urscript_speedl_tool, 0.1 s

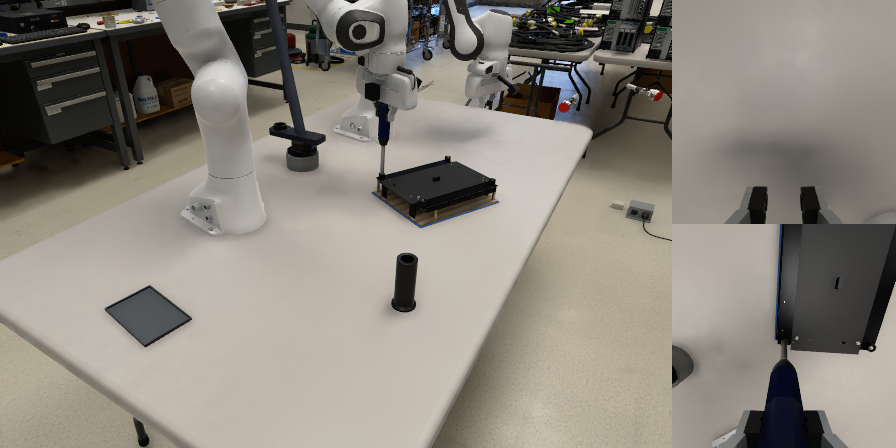R 120 387 1193, 0 100 0, 55 0 -83, 29. L 500 484 1596, 1 100 0, -79 1 -61, 24. Camera 1375, 0 51 86, 100 1 0

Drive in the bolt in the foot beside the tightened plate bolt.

speedl(in_tool([0.000, 0.000, 0.000, 0.00, 0.00, 0.00]), a=5) # right
rq_move(255) # right
speedl(in_tool([0.000, 0.000, 0.000, 0.00, 0.00, 0.00]), a=5) # left
rq_move(177) # left
